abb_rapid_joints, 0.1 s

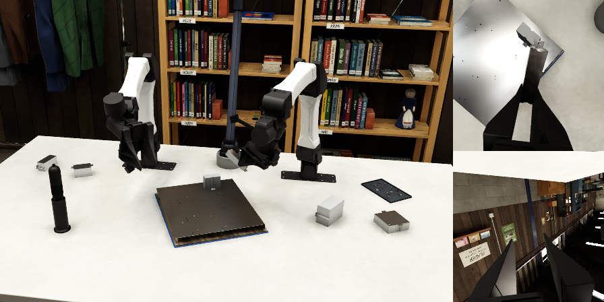R joints 1 -4 123 -14 44 -14, 484 -175 204, 65 73 -19, -75 66 -4, 48. L joints 24 7 98 73 67 80, 293 78 147, -14 -37 -92, -83 55 -10, 19. Camera 1689 208 791, -91 -12 -40, -14 99 2
T_ROB_R: MoveAbsJ [1.3,-3.7,123.4,-14.0,44.2,-13.9], vmax, fine, tool0;
T_ROB_R: g_MoveTo 48.4;
T_ROB_L: MoveAbsJ [24.2,7.2,98.0,73.2,66.9,79.7], vmax, fine, tool0;
T_ROB_L: g_MoveTo 19.4;

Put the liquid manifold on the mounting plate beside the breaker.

T_ROB_R: MoveAbsJ [-2.2,-3.5,121.8,-8.8,46.9,-12.8], vmax, fine, tool0;
T_ROB_L: MoveAbsJ [26.4,10.9,93.0,77.0,72.0,76.0], vmax, fine, tool0;
T_ROB_L: g_MoveTo 9.4;
